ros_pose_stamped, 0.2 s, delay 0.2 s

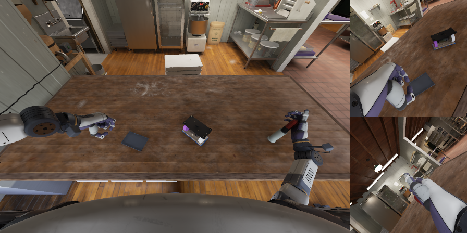R 518 -596 203, 80 58 14, 55 -81 18, 0, tips 65 96 80, 23 80 104, 5 84 111, -13 76 106, -32 68 91. L 395 298 234, -7 -15 -99, -90 43 0, 3, tips 18 -34 107, 18 -60 108, 6 -43 74, -10 -40 66, -21 -39 59. Base. Head 0 52. Camera 125 0 697, 61 0 -79, 0 -100 0
right_pose: {position: {x: 0.5183, y: -0.5960, z: 0.2027}, orientation: {x: -0.602, y: -0.257, z: -0.738, w: 0.167}}
right_gripper: {position: 0.0000}
right_thumb: {thumb_x: 0.0648, thumb_y: 0.0957, thumb_z: 0.0799}
right_index: {index_x: 0.0231, index_y: 0.0802, index_z: 0.1045}
right_middle: {middle_x: 0.0050, middle_y: 0.0836, middle_z: 0.1106}
right_ring: {ring_x: -0.0130, ring_y: 0.0763, ring_z: 0.1056}
right_little: {little_x: -0.0317, little_y: 0.0681, little_z: 0.0913}
left_pose: {position: {x: 0.3948, y: 0.2975, z: 0.2344}, orientation: {x: 0.532, y: -0.843, z: 0.045, w: 0.069}}
left_gripper: {position: 0.0030}
left_thumb: {thumb_x: 0.0179, thumb_y: -0.0337, thumb_z: 0.1066}
left_index: {index_x: 0.0183, index_y: -0.0598, index_z: 0.1081}
left_middle: {middle_x: 0.0064, middle_y: -0.0435, middle_z: 0.0738}
left_ring: {ring_x: -0.0096, ring_y: -0.0402, ring_z: 0.0661}
left_little: {little_x: -0.0212, little_y: -0.0388, little_z: 0.0594}
base: {forward: 0.0000, left: 0.0000, turn_left: 0.000}
head: {pan: -0.001, tilt: 0.909}

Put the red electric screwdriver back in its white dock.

right_pose: {position: {x: 0.5164, y: -0.5979, z: 0.2037}, orientation: {x: -0.602, y: -0.257, z: -0.738, w: 0.167}}
right_thumb: {thumb_x: 0.0645, thumb_y: 0.0959, thumb_z: 0.0799}
right_index: {index_x: 0.0231, index_y: 0.0806, index_z: 0.1046}
right_middle: {middle_x: 0.0050, middle_y: 0.0839, middle_z: 0.1106}
right_ring: {ring_x: -0.0127, ring_y: 0.0782, ring_z: 0.1057}
right_little: {little_x: -0.0321, little_y: 0.0679, little_z: 0.0914}
left_pose: {position: {x: 0.3949, y: 0.2975, z: 0.2344}, orientation: {x: 0.532, y: -0.843, z: 0.045, w: 0.069}}
left_gripper: {position: 0.0033}
left_thumb: {thumb_x: 0.0179, thumb_y: -0.0337, thumb_z: 0.1065}
left_index: {index_x: 0.0183, index_y: -0.0596, index_z: 0.1081}
left_middle: {middle_x: 0.0064, middle_y: -0.0435, middle_z: 0.0739}
left_ring: {ring_x: -0.0096, ring_y: -0.0404, ring_z: 0.0659}
left_little: {little_x: -0.0211, little_y: -0.0388, little_z: 0.0596}
base: {forward: 0.0000, left: -0.0002, turn_left: 0.000}
head: {pan: -0.002, tilt: 0.908}
